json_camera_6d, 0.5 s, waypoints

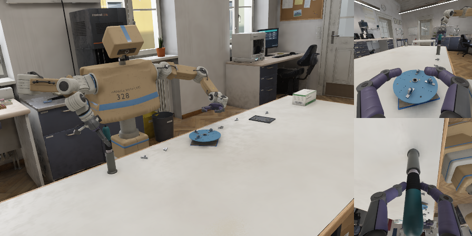R -319 111 1319, 45 77 46, -42 -27 87, 24, tips 0 -20 145, 0 21 146. L 195 -38 1684, -43 30 -85, -90 -8 43, 44, tips 0 30 130, 0 -30 130. Base. Camera 643, -7 -95 -31
{"right": {"position": [-0.319, 0.111, 1.319], "rotation": [-0.787, 0.581, -0.206, -0.423, -0.266, 0.866], "gripper": 0.024, "thumb": [0.000, -0.020, 0.145], "index": [0.000, 0.021, 0.146]}, "left": {"position": [0.195, -0.038, 1.684], "rotation": [-0.064, -0.951, -0.304, -0.901, -0.076, 0.427], "gripper": 0.044, "thumb": [0.000, 0.030, 0.130], "index": [0.000, -0.030, 0.130]}, "base": [0.000, 0.000, 0.000]}

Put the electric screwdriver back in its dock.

{"right": {"position": [-0.319, 0.112, 1.320], "rotation": [-0.790, 0.580, -0.199, -0.415, -0.267, 0.870], "gripper": 0.043, "thumb": [0.000, -0.032, 0.145], "index": [0.000, 0.033, 0.146]}, "left": {"position": [0.195, -0.037, 1.684], "rotation": [-0.059, -0.950, -0.306, -0.903, -0.080, 0.423], "gripper": 0.044, "thumb": [0.000, 0.030, 0.130], "index": [0.000, -0.031, 0.130]}, "base": [0.000, -0.001, 0.000]}
